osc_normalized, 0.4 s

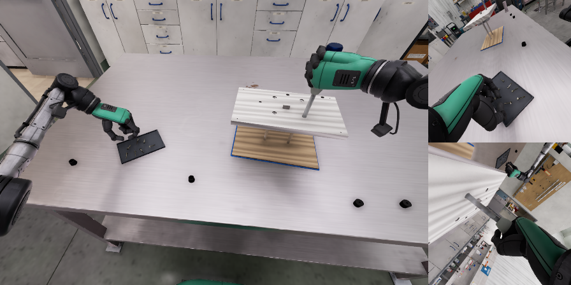R 625 -184 273, 99 8 -10, -10 98 -16, 0, tips 35 64 102, 20 38 67, 5 37 67, -9 33 63, -22 31 60. L 542 358 30, -17 -7 -98, -29 96 -2, 3, tips 18 -34 106, 18 -61 108, 6 -43 74, -10 -40 66, -21 -39 60. Base. Head 6 39. Camera 158 10 490, 65 8 -75, 11 -99 -2

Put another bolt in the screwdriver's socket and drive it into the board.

[0.000, 0.000, 0.000, 0.000, 0.000, 0.000, 1.00, 0.000, 0.000, 0.000, 0.000, 0.000, 0.000, 0.000, 0.000, 0.000, 0.000, 0.000, 0.000, 0.000, 0.000, 0.000, -0.009, 0.000, -0.087, -0.001, -0.003, -0.050, 0.94, 0.000, 0.000, 0.000, 0.000, 0.000, 0.000, 0.000, 0.000, 0.000, 0.000, 0.000, 0.000, 0.000, 0.000, 0.000, 0.000, 0.000, 0.000, 0.000, 0.000]
